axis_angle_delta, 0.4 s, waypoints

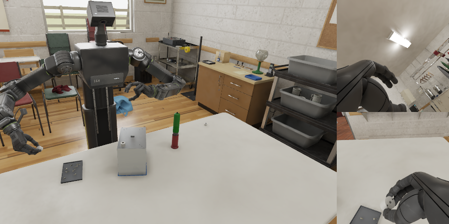R 385 -413 193, 1 66 -75, 95 -24 -19, 13, tips 12 27 104, 20 55 105, 5 51 104, -8 36 47, -18 35 43. L 450 -7 401, 24 -91 -35, -9 33 -94, 38, tips 12 -14 104, 20 -64 105, 6 -65 105, -8 -34 55, -18 -32 50. Base. Camera 1346 -381 791, -75 50 -44, 53 84 5

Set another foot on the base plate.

right position: 2.5 9.7 6.2; rotation: 0.96 -0.13 0.25 16.5; gripper: 0.1; thumb: 0.2 1.3 -0.4; index: -0.2 -1.0 -0.3; middle: 0.0 -0.3 -0.1; ring: 0.0 0.0 0.0; little: 0.0 -0.1 0.1
left position: 0.0 -0.1 0.0; gripper: 3.8; thumb: 0.0 0.0 0.0; ring: 0.0 0.0 0.0; little: 0.0 0.0 0.0
base: 0.0 0.0 0.0
